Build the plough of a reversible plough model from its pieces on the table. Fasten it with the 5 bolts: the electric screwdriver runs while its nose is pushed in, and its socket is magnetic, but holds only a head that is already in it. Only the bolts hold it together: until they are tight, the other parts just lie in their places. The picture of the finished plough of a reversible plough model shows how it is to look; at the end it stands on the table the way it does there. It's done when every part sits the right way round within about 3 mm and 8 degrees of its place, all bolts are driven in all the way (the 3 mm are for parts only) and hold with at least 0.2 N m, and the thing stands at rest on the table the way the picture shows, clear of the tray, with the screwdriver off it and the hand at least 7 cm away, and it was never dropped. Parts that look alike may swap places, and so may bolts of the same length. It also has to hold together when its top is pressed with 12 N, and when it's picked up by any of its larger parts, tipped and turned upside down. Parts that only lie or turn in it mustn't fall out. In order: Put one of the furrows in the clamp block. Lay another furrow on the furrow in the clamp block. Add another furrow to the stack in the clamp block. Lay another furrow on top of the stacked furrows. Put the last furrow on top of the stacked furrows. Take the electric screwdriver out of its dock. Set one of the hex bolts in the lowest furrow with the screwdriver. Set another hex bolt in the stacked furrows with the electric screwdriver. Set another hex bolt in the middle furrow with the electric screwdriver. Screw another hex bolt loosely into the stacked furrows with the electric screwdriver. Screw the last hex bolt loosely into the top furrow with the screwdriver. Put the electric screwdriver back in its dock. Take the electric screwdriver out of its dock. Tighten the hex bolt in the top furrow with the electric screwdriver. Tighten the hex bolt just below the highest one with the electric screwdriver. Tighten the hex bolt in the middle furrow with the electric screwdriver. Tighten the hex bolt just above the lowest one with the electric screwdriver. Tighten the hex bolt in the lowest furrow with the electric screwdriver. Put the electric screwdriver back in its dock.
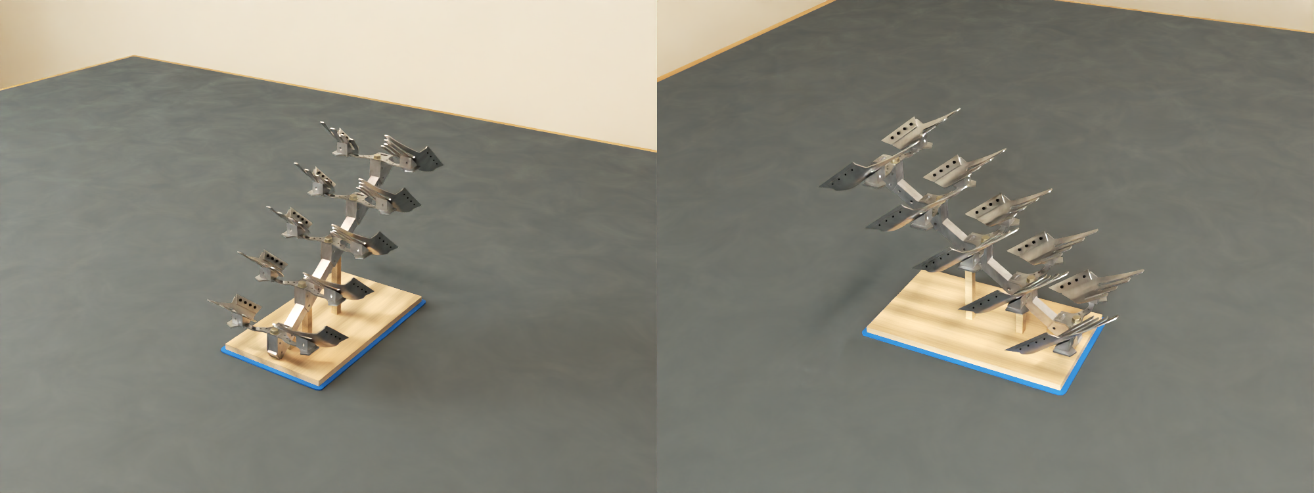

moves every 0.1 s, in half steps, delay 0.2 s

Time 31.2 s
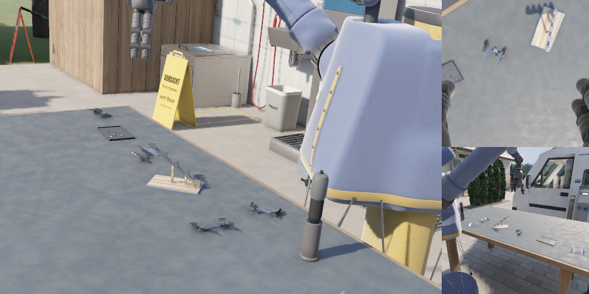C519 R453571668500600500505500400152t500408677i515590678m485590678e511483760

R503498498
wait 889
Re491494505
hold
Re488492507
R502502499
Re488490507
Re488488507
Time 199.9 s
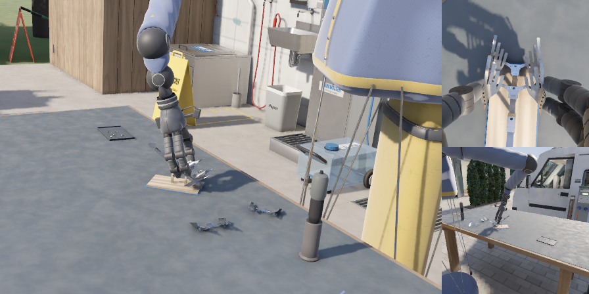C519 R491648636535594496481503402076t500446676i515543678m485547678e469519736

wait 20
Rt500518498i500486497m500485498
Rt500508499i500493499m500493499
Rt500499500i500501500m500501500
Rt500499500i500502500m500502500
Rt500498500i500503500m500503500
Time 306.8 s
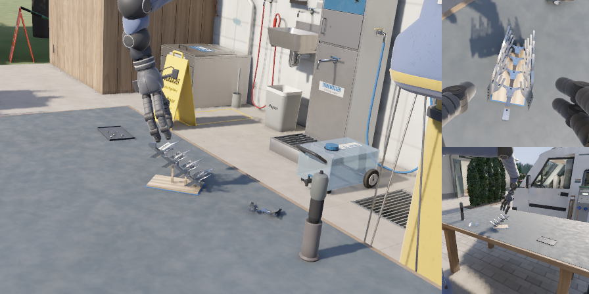C519 R478622637534594495508492401104t500436677i515562678m485562678e508497722

R544498483477438509500
R542498481479438508500e502496503
R542496481480436510500
R541494480478436511500
R542496481480438510500
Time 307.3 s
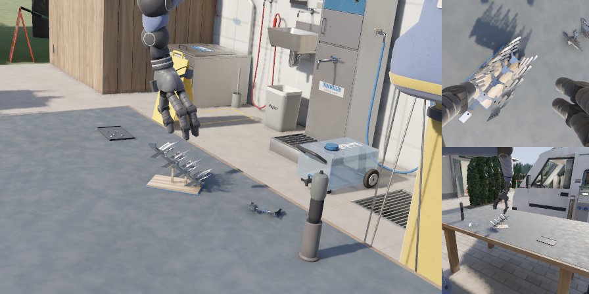C519 R488621632529596495565476428104t500436677i515562678m485562678e510496726

R544498483480436510500e501496502
R542498481482436509500
R542498481482438509500
R542498481483436510500
R542494481483436510500
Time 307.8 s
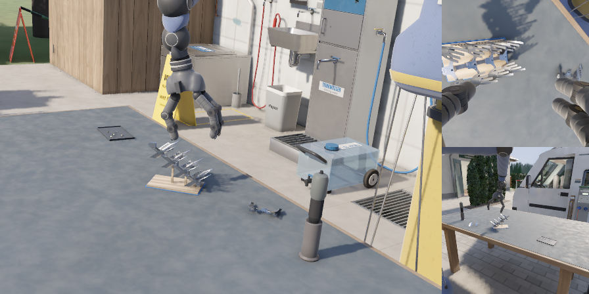C519 R498621627525597494594475477104t500436677i515562678m485562678e510495727

R542494481483436510500
R542496481484436512500
R542496481486436511500e497496495
R542496481487434510500
R542496481487434510500
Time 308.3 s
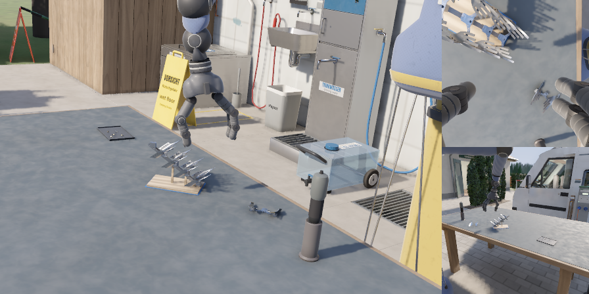C519 R509621622519598492591486540104t500436677i515562678m485562678e510495727

R542498481488436512500
R541496482488436512500e496498493
R541498482488436512500
R542498481490434511500
R542498481491434512500
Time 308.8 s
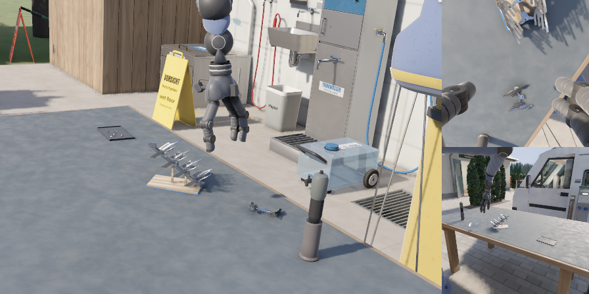C519 R519621617513599492549501587104t500436677i515562678m485562678e508495723

R542496481491434512500e491496482
R542496481493434511500
R542496481493436511500
R542498481494436513500
R542496481494434513500e488498472
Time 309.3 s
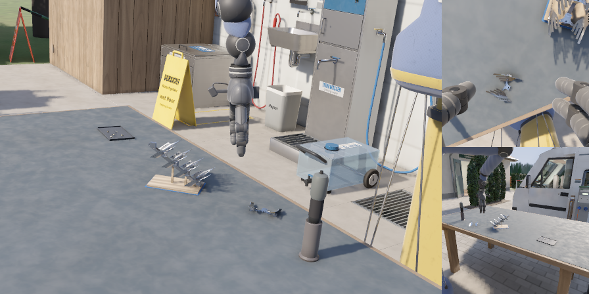C519 R530621611508599491487510599104t500436677i515562678m485562678e505495717

R542496481496434512500
R542498481497434514500
R542500481498434513500
R541516482498438513500
R539544483497442511500e486520457
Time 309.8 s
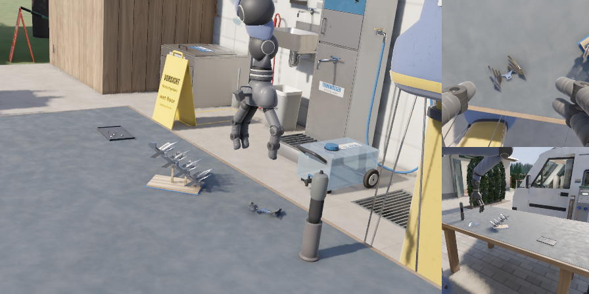C519 R541621606501599489430508571104t500436677i515562678m485562678e501495706

R530564489498456508500
R517568494500476504500
R509558499501490502500
R505544501498498501500
R504526502
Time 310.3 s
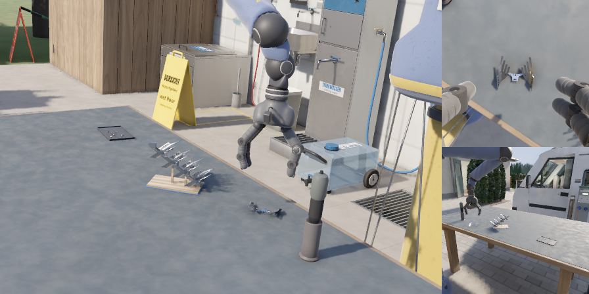C519 R547636603498599489407502537104t500436677i515562678m485562678e497502693

hold
hold
hold
hold
hold
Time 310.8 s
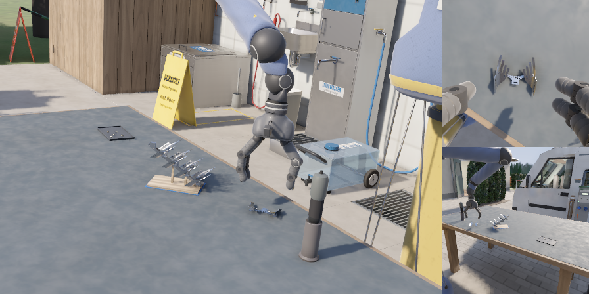C519 R548641603498599488407502537104t500436677i515562678m485562678e497505694

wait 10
R502502499
R502512499
R504524500
R505540501
R503550501
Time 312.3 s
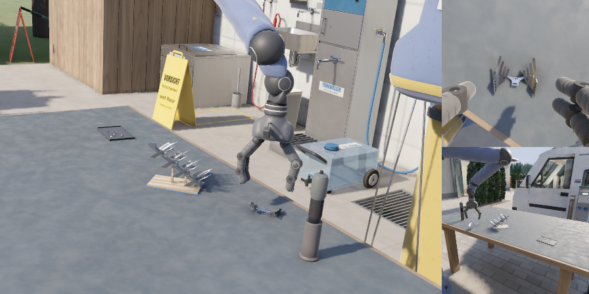C519 R548644603498599488407503537104t500436677i515562678m485562678e497507693

R503544501499500498500e506538510
R503536501e510540520
R504528502
R504522500
R504522500
